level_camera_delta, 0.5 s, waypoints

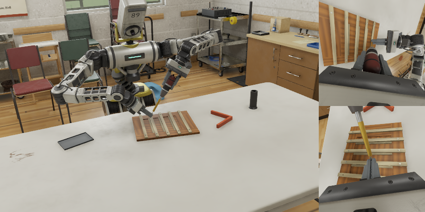R -82 652 1421, 66 70 28, 39 0 -92, 2. L 17 516 1460, -53 82 -22, -83 -55 -7, 36. Base. Camera 734, -2 39 92, 100 5 0

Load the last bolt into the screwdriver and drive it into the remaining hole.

R504493500500500500499 L500499500504494502464 B500500500
